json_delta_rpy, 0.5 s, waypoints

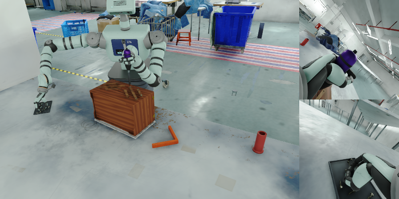R 539 -466 -1, 17 30 -94, 87 -49 0, 0, tips 15 34 88, 16 45 90, 6 38 53. L 631 100 366, 87 -49 7, -49 -87 1, 0, tips 11 -37 96, 17 -27 98, 5 -37 69. Base. Camera 1683 390 750, -86 -13 -49, -13 99 -4

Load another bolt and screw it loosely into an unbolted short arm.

{"right": {"position": {"x": -1.0, "y": -0.6, "z": 8.9}, "rotation": {"roll": 0.1, "pitch": 0.2, "yaw": 0.0}, "thumb": {"thumb_x": 1.0, "thumb_y": 10.0, "thumb_z": -5.0}, "index": {"index_x": 2.0, "index_y": -9.0, "index_z": -5.0}, "middle": {"middle_x": 0.0, "middle_y": 0.0, "middle_z": -0.1}}, "left": {"position": {"x": 0.4, "y": -0.6, "z": 0.3}, "rotation": {"roll": 0.1, "pitch": 0.3, "yaw": 0.0}, "thumb": {"thumb_x": 15.0, "thumb_y": -15.5, "thumb_z": -5.7}, "index": {"index_x": 4.0, "index_y": 19.0, "index_z": -15.0}, "middle": {"middle_x": 0.2, "middle_y": 0.7, "middle_z": -6.9}}, "base": {"forward": 0.0, "left": -0.1, "turn_left": 0.0}}
